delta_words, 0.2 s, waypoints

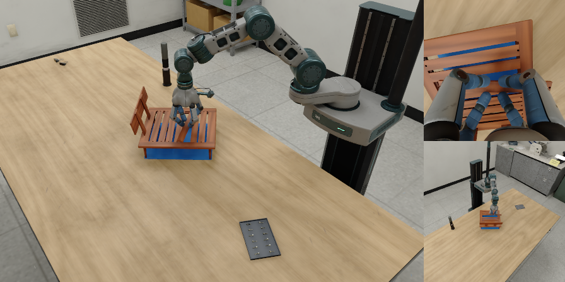R -98 857 1249, 1 100 0, -83 1 -56, 27, tips 0 -24 154, 24 0 154, 0 22 154, -22 0 154. Base. Camera 1746, 0 61 79, 100 0 0

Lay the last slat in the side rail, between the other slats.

R left 3 down 12 away 33 ccw 6 close 15t500500499i495500498m500496498r504500498 B500500500
